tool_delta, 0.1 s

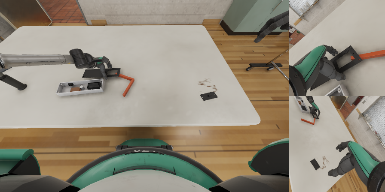R 401 176 275, -3 100 0, -65 -2 76, 84, tips 15 -3 124, 23 97 125, 6 96 125, -10 40 66, -21 39 60. L -239 470 445, 9 100 2, -5 3 -100, 83, tips 15 3 124, 23 -96 126, 6 -96 125, -10 -40 66, -21 -39 60. Base. Head 0 52. Camera 493, 0 87 49, 100 0 0

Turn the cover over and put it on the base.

R500500500500500500499t500500500i500500500m500500500r500500500l500500500 L497500500500500500499t500500500i500500500m500500500l500500500 B500500500 E501500
